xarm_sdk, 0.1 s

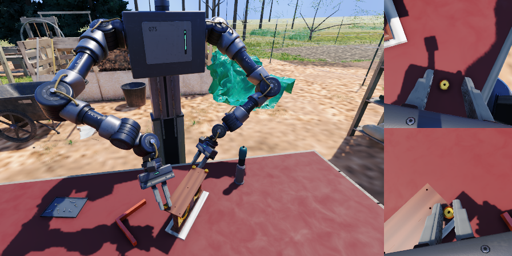R 604 -143 144, 62 14 -77, 21 -98 0, 17. L 334 56 43, 14 -63 -77, -98 -21 0, 44. Base. Camera 1040 -177 665, -84 26 -48, 30 95 -2
right.set_servo_cartesian([604.2, -143.1, 144.2, -179.9, -39.6, 12.2])
right.set_gripper_position(128)
left.set_servo_cartesian([334.0, 55.9, 42.5, -179.9, -39.9, -77.9])
left.set_gripper_position(339)
base.move(0.0, 0.0, 0.0)

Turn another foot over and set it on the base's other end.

right.set_servo_cartesian([603.1, -142.4, 141.1, -179.9, -39.7, 12.2])
right.set_gripper_position(0)
base.move(-0.1, 0.0, 0.0)
